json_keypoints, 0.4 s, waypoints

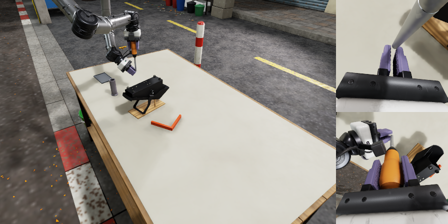R 362 48 305, 0 0 -100, 90 43 0, 37. L 342 44 127, 72 21 -66, 28 -96 -1, 9. Base. Camera 1166 -1004 788, -37 70 -61, 88 47 0
{"right": {"points": [362.2, 47.7, 424.7, 335.9, 35.6, 304.8, 387.4, 60.3, 304.6]}, "left": {"points": [255.3, 19.0, 206.3, 345.9, 30.2, 127.0, 337.8, 58.4, 127.2]}, "base": [0.0, 0.0, 0.000]}

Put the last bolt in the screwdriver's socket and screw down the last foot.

{"right": {"points": [367.8, 45.8, 438.1, 358.0, 42.2, 318.1, 376.1, 50.8, 318.0]}, "left": {"points": [236.9, 14.4, 206.5, 330.0, 16.3, 127.0, 316.6, 62.8, 127.2]}, "base": [0.4, -0.3, 0.000]}
